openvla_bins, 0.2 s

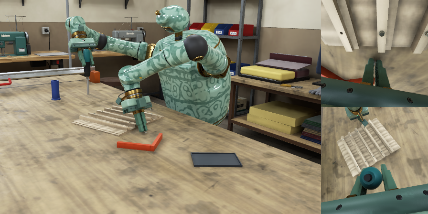R -331 -199 1510, 34 90 -26, -81 14 -57, 29. L -68 84 1288, 26 96 -7, 76 -16 63, 6. Base. Camera 439, 2 -96 -26

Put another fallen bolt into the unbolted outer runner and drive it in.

128 128 128 128 128 128 3 126 116 125 131 127 130 0 128 128 128
